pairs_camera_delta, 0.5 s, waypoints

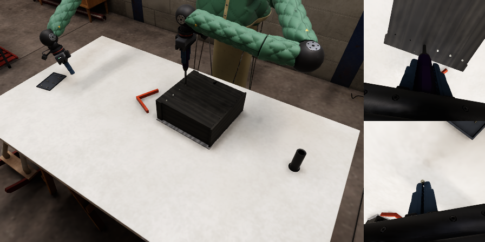R -620 -278 1568, 37 76 53, -30 -45 84, 2. L 18 -288 1291, 0 70 72, -49 63 -61, 27. Base. Camera 1758, 0 -70 -71

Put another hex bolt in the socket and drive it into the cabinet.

R: position x=+102 y=+9 z=-42 rotation rx=-19.6 ry=-17.2 rz=-19.8 grip=-1 | L: position x=+0 y=+4 z=+4 rotation rx=-0.2 ry=+0.0 rz=+0.0 grip=-10 | base forward=+0 left=+0 turn_left=+0.0
